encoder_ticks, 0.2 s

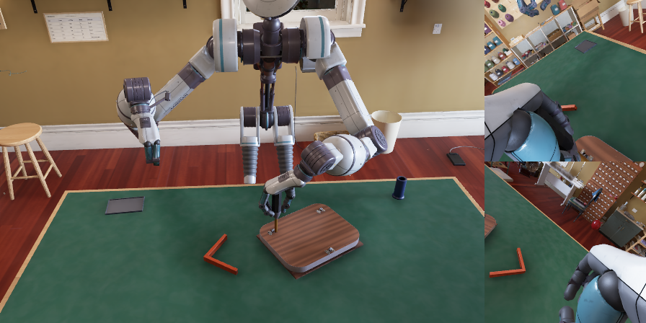R joints 38 49 13 122 58 -96 7, 605 -437 1056, 1 0 -100, 98 22 1, 3, tips 24 42 133, 27 75 135, 9 55 93. L joints 68 22 -42 93 73 -84 -41, 699 -22 904, -1 -2 -100, -3 100 -2, 22, tips 28 -38 153, 34 -82 154, 8 -79 153. Torso joints 476. Base. Camera 1793 -144 1795, -85 0 -53, 2 100 -3
2479,2603,2194,3432,2704,959,2123,3,24,42,133,27,75,135,9,55,93,2826,2297,1569,3101,2877,1090,1584,22,28,-38,153,34,-82,154,8,-79,153,476,0,0,2048

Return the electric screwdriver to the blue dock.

2480,2603,2193,3431,2704,959,2123,2,24,42,133,27,75,135,9,55,93,2829,2297,1570,3103,2879,1085,1587,7,25,-64,144,32,-68,150,8,-70,150,476,0,0,2048
